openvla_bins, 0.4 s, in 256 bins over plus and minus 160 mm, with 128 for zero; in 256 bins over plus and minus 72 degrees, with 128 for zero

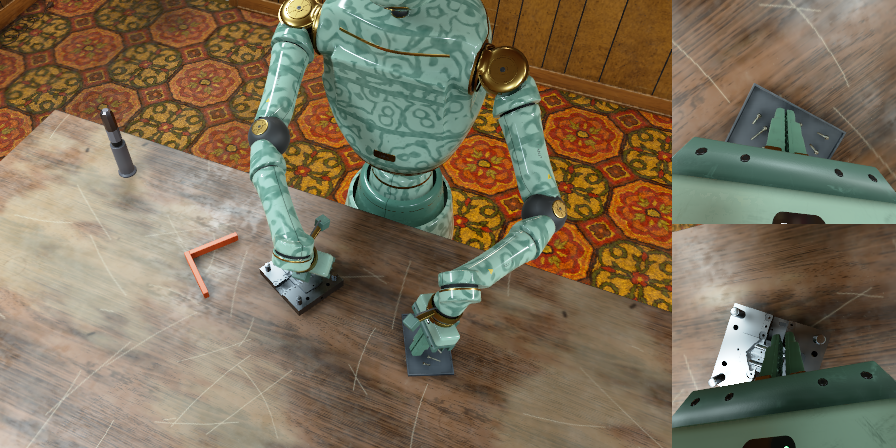R -45 97 1521, 19 21 96, 93 26 -24, 6. L 171 262 1412, -31 68 67, -30 -74 61, 2. Base. Camera 1279, -2 -63 -77

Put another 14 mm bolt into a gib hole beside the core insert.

129 129 129 128 128 128 0 128 128 128 128 128 128 1 128 128 128
